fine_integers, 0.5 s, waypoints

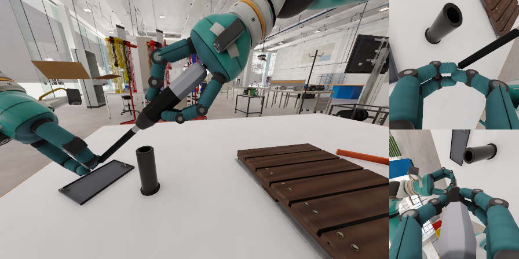R 406 28 226, 0 76 -65, -12 -64 -76, 18, tips 0 -17 144, 12 17 146, -12 19 146. L 397 149 118, 0 -64 -77, -59 -62 52, 0, tips 0 4 129, 12 -4 131, -12 -3 130. Base. Head -4 20. Camera 197 -7 256, 94 -7 -34, -8 -100 0
40646,2775,22594,-22689,1411,667,1833,0,-1748,14430,1152,1654,14563,-1152,1935,14560,39678,14891,11753,23417,-7630,2787,0,0,419,12917,1152,-416,13050,-1152,-269,12996,0,0,0,-756,3485

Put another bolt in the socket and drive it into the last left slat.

40663,2703,22529,-21773,7207,3366,349,0,857,13127,1151,-742,13463,-1152,-401,13607,39662,14789,11870,23405,-7646,2804,0,0,-16,12594,1152,41,12834,-1152,38,12789,-19,10,-2,-739,3485
